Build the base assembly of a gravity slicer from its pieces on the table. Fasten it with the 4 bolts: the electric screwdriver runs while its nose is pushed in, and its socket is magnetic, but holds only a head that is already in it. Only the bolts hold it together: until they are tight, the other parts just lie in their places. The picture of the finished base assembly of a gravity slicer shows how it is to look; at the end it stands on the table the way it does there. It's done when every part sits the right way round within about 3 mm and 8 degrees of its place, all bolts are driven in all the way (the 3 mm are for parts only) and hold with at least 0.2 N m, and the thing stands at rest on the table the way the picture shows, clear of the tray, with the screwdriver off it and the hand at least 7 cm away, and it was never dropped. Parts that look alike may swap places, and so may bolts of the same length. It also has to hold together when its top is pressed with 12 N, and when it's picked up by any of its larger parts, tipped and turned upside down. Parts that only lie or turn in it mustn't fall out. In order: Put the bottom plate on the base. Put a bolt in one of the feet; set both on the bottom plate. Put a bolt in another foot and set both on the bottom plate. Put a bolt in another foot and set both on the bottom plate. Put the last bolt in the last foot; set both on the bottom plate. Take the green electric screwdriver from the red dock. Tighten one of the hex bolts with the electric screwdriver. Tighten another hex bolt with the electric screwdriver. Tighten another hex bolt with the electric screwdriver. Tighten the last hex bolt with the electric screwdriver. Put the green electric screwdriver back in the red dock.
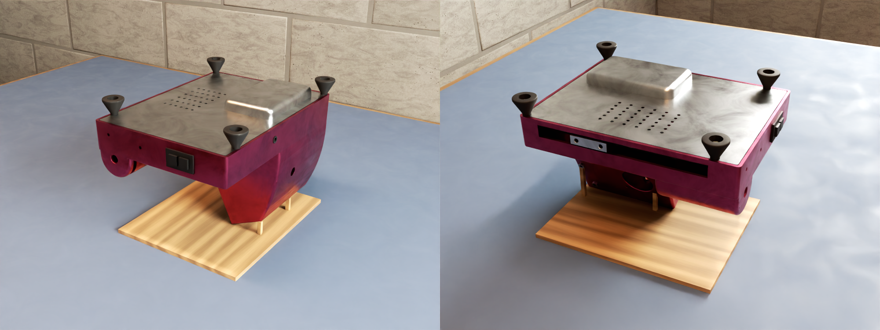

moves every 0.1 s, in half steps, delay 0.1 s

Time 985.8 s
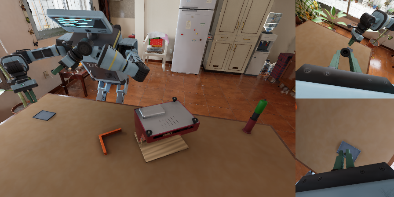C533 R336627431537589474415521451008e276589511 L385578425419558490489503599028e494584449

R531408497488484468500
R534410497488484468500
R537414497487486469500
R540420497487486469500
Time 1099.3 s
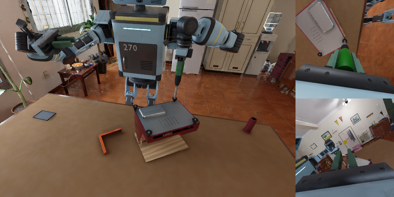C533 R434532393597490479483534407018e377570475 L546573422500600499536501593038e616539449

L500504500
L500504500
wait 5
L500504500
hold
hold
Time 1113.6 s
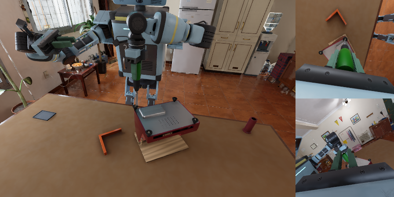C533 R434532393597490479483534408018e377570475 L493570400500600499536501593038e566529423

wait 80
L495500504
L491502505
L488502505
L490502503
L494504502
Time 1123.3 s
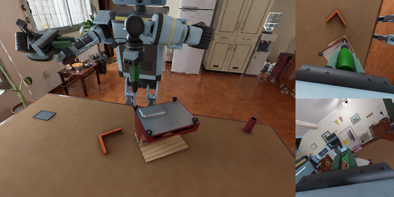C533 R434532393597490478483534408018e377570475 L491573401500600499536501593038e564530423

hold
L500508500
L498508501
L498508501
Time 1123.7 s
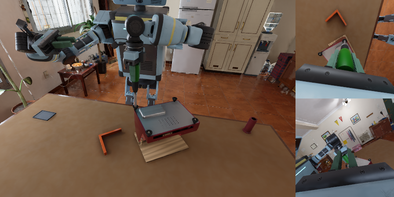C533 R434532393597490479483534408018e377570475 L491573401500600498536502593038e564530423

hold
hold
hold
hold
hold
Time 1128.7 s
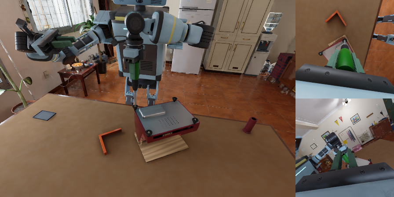C533 R434532393597490479483534407018e377570475 L491570401500600499536501593038e564529423

hold
hold
hold
hold
hold
hold
hold
L500498500
hold
hold
L500498500
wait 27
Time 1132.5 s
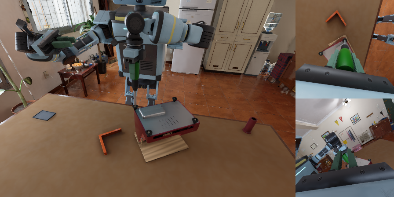C533 R434532393597490479483534408018e377570475 L491570401500600499536501593038e564529423

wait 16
L504498499
L509496498
L510496497
L507496496
hold
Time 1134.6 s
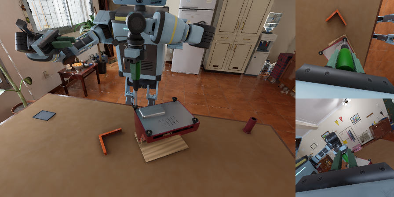C533 R434532393597490479483534408018e377570475 L493570400500600500536501593038e565529423

L502498499
hold
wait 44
L494498502
L488500505
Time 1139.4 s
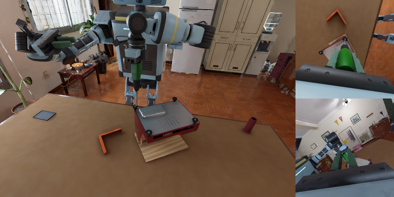C533 R434532393597490479483534408018e377570475 L493570400500600499536501593038e565529423

L488502505
L493504504
L496504501
L498504501
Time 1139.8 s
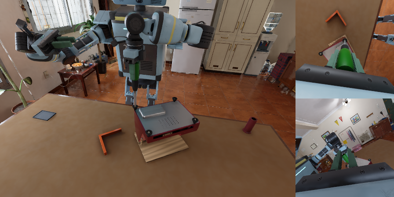C533 R434532393597490479483534408018e377570475 L491571401500600499536501593038e564529423

L500502500
L500502500
hold
L500500500
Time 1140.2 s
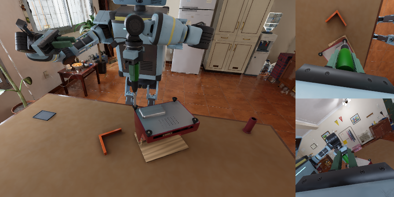C533 R434532393597490479483534408018e377570475 L491572401500600499536501593038e564530423

L501500502
L501502502
hold
L501502502
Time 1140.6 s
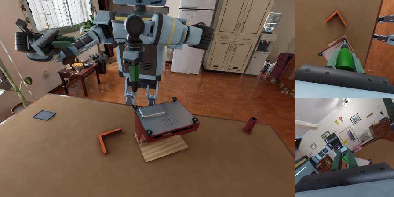C533 R434532393597490479483534407018e377570475 L491572401499600499536501593038e564530423

L501504502
L500506503
L500506503
L501508502
hold
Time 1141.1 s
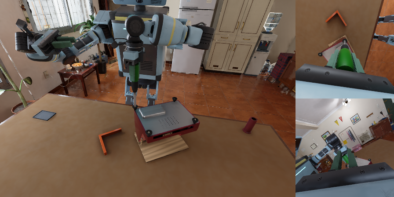C533 R434532393597490478483534408018e377570475 L491573401499600499536502593038e564530423

L501508502
hold
hold
L503506497
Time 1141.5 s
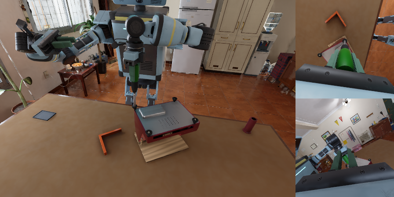C533 R434532393597490478483534408018e377570475 L491573401498600500536501593038e565531423

hold
hold
hold
hold
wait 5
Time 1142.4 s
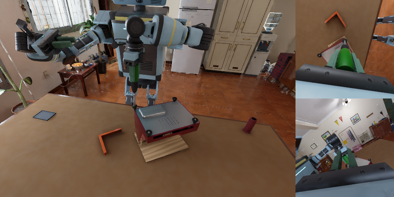C533 R434532393597490479483534407018e377570475 L491573401498600500536501593038e565531423

hold
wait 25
L503504497
L503498497
L503490497
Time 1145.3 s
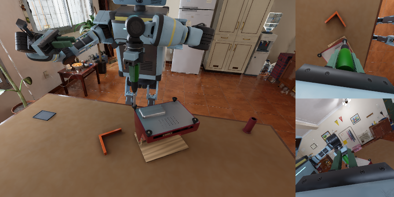C533 R434532393597490479483534408018e377570475 L491573401498600500536500593038e565530423

L504486499
L502484499
L500488500
hold
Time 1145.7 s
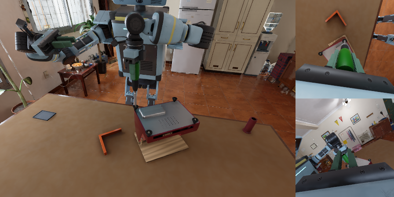C533 R434532393597490479483534407018e377570475 L491570401500600499536501593038e564529423

hold
hold
hold
hold
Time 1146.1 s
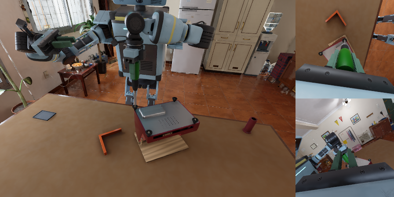C533 R434532393597490479483534407018e377570475 L491570401500600499536501593038e564529423

hold
hold
hold
hold
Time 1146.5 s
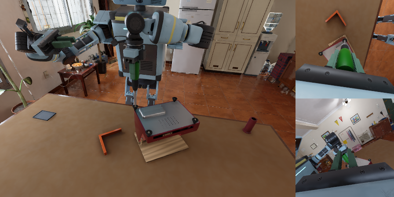C533 R434532393597490478483534407018e377570475 L491570401500600499536501593038e564529423

hold
hold
hold
hold
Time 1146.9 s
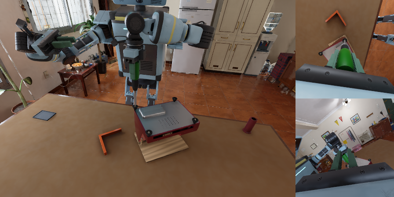C533 R434532393597490479483534407018e377570475 L491570401500600499536501593038e564529423

hold
hold
hold
hold
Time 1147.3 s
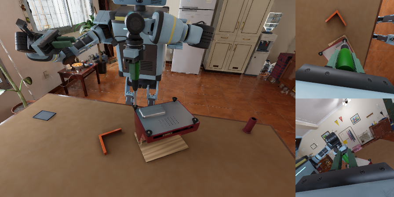C533 R434532393597490479483534408018e377570475 L491570401500600499536501593038e564529423

hold
hold
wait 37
L503498500
L506496498
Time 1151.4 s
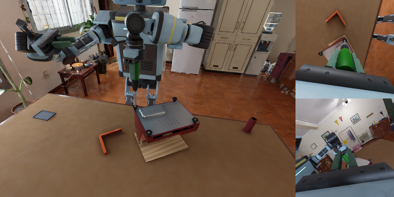C533 R434532393597490479483534408018e377570475 L491570401500600499536501593038e564529423

L507496496
L507496496
L506498498
hold
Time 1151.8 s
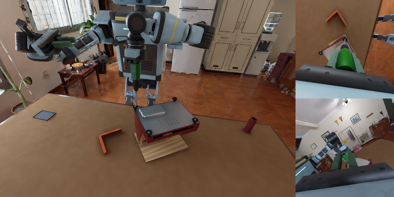C533 R434532393597490479483534408018e377570475 L493570400500600500536501593038e565529423

L502498499
hold
L500498500
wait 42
L498498501
L493500504
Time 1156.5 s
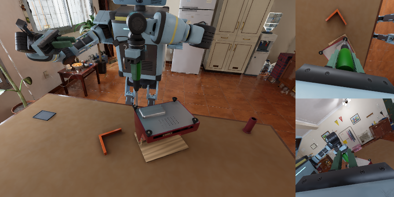C533 R434532393597490479483534408018e377570475 L493570400500600499536501593038e565529423

L490502506
L490502506
L493502504
L497502503
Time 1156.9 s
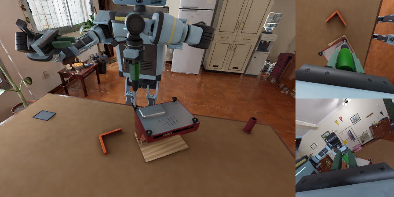C533 R434532393597490479483534408018e377570475 L491571401500600499536501593038e564529423

L498502501
hold
L500500500
L500502500
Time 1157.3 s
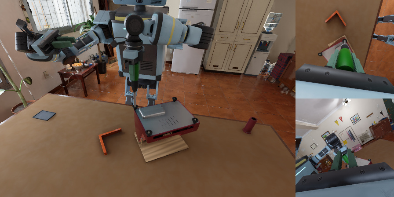C533 R434532393597490479483534408018e377570475 L491572401500600499536501593038e564530423

L501502502
L501502502
hold
L502502499
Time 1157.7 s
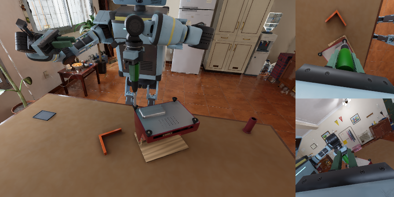C533 R434532393597490478483534408018e377570475 L491572401500600499536501593038e564530423

L502504499
hold
L498506501
L498506501
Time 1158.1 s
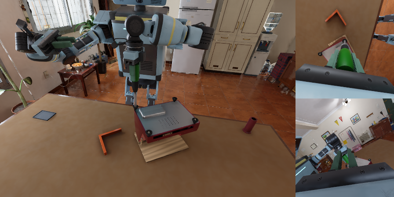C533 R434532393597490479483534408018e377570475 L491573401500600499536501593038e564530423

L498506501
L498506501
L500508503
L500508503
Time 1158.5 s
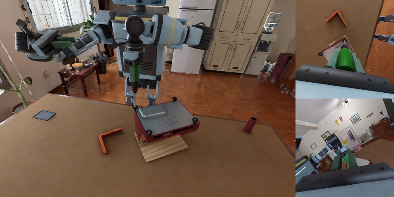C533 R434532393597490478483534408018e377570475 L491573401500600499536501593038e564530423

hold
L498504501
hold
hold
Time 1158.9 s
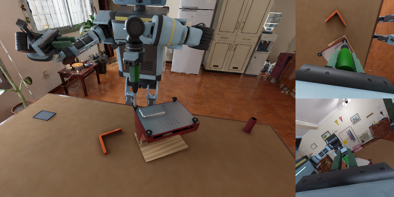C533 R434532393597490479483534408018e377570475 L491573401500600499536501593038e564531423

hold
hold
hold
hold
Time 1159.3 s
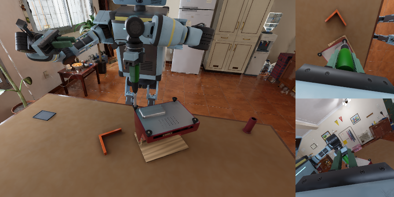C533 R434532393597490479483534408018e377570475 L491573401500600499536501593038e564531423

hold
hold
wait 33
L500506500
L500508500
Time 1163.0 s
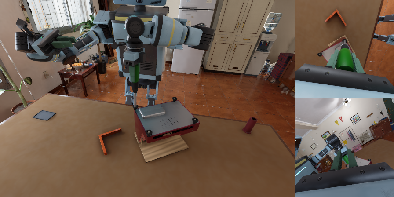C533 R434532393597490479483534407018e377570475 L491574401500600499536501593038e564531423

L500508500
L500508500
hold
hold
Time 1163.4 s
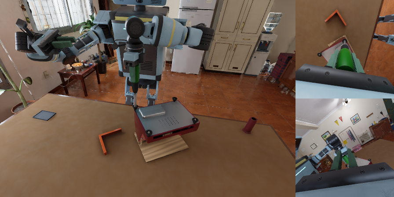C533 R434532393597490479483534407018e377570475 L491574401500600499536501593038e564531423

hold
L500508500
hold
hold
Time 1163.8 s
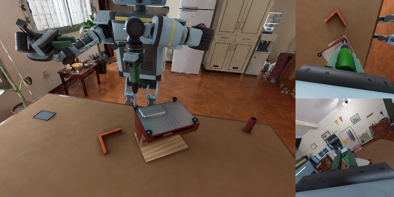C533 R434532393597490479483534408018e377570475 L491574401500600499536501593038e565531423

hold
hold
hold
hold
